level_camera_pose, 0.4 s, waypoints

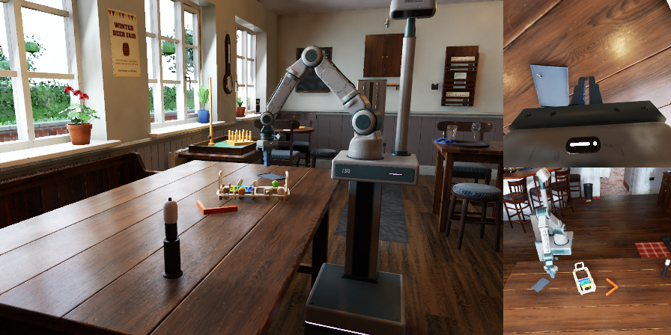R 79 348 1862, 0 100 0, -69 0 -72, 6. Base. Camera 444, 0 19 98, 100 0 0
R520587716500600500431500428006 B500500500

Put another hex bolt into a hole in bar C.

R517585704500600500405500470004
